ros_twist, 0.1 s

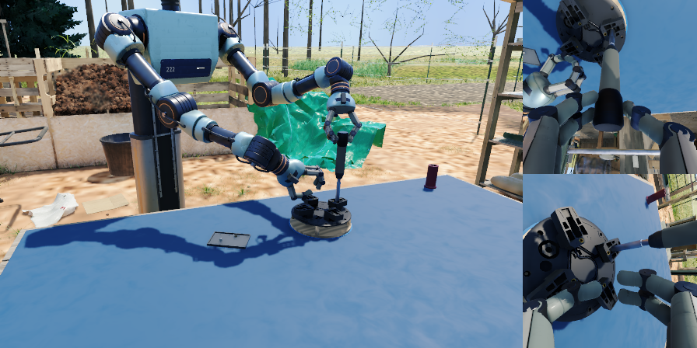R 677 33 887, 34 72 -61, 53 39 75, 16, tips 0 -17 129, 12 15 130, -12 16 130. L 706 130 1039, 35 -42 -83, 75 66 -1, 27, tips 0 22 145, 12 -21 146, -12 -22 146. Base. Camera 1229 -867 1289, -62 72 -32, 76 65 0

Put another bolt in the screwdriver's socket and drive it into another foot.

right_twist: {linear: {x: 0.000, y: 0.000, z: 0.000}, angular: {x: 0.00, y: 0.00, z: 0.00}}
right_gripper: {position: 0.015}
right_thumb: {thumb_x: 0.000, thumb_y: 0.000, thumb_z: 0.000}
right_index: {index_x: 0.000, index_y: 0.000, index_z: 0.000}
right_middle: {middle_x: 0.000, middle_y: 0.000, middle_z: 0.000}
left_twist: {linear: {x: 0.001, y: 0.001, z: -0.024}, angular: {x: 0.00, y: 0.00, z: 0.00}}
left_gripper: {position: 0.012}
left_thumb: {thumb_x: 0.000, thumb_y: 0.000, thumb_z: 0.000}
left_index: {index_x: 0.000, index_y: 0.000, index_z: 0.000}
left_middle: {middle_x: 0.000, middle_y: 0.000, middle_z: 0.000}
cmd_vel: {linear: {x: 0.000, y: 0.000}, angular: {z: 0.00}}
